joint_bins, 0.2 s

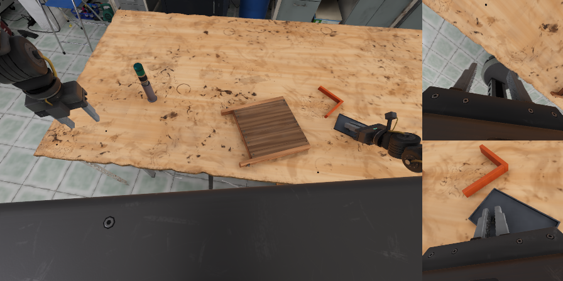R joints 44 68 -116 60 33 13 -83, 486 -647 27, 77 15 -62, 19 -98 0, 11. L joints 105 55 -106 127 -82 5 -4, 419 350 274, 0 0 -100, 26 -96 0, 60. Torso joints 809. Base. Camera 112 -4 723, 44 -3 -90, -6 -100 0

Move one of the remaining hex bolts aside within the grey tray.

125 125 129 122 130 132 130 32 128 128 128 128 128 128 128 139 128 128 128 128
